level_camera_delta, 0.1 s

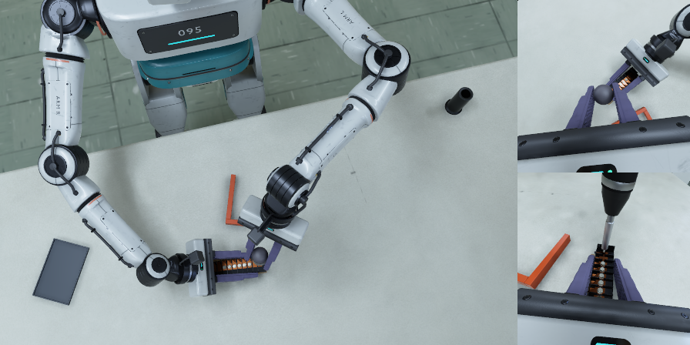R -12 1250 125, 82 56 10, 11 0 -99, 39. L 7 1086 124, -19 90 -39, -90 0 44, 35. Base. Camera 1278, 1 96 28, 100 -1 0

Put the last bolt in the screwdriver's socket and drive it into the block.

R500500500500500500490 L500502500500500500490 B500500500
